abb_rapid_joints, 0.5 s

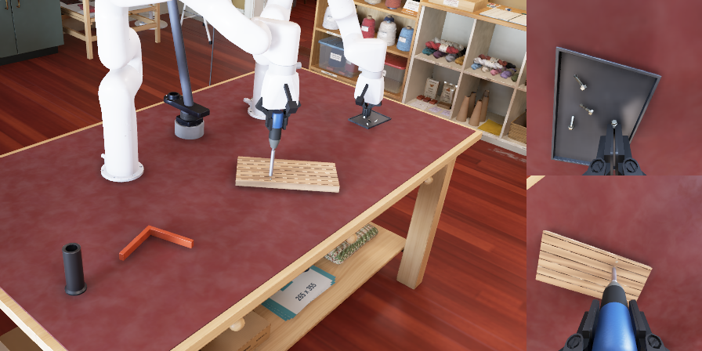R joints 38 -2 3 123 -1 60 71, 405 -41 207, 0 -1 -100, -50 -87 1, 35. L joints -31 8 -13 148 -8 22 -116, 340 606 29, -1 9 -100, -99 -17 0, 2. Camera 1329 -1255 915, -53 68 -51, 76 65 8
T_ROB_R: MoveAbsJ [37.8,-2.0,2.6,122.6,-0.8,60.0,70.5], vmax, fine, tool0;
T_ROB_R: g_MoveTo 35.0;
T_ROB_L: MoveAbsJ [-30.6,8.1,-12.7,147.7,-7.6,21.5,-116.2], vmax, fine, tool0;
T_ROB_L: g_MoveTo 1.9;

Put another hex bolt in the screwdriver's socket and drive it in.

T_ROB_R: MoveAbsJ [37.8,-2.1,2.6,123.5,-0.8,58.8,70.5], vmax, fine, tool0;
T_ROB_R: g_MoveTo 0.8;
T_ROB_L: MoveAbsJ [-30.5,8.4,-12.7,147.8,-7.7,21.2,-116.0], vmax, fine, tool0;
T_ROB_L: g_MoveTo 0.0;
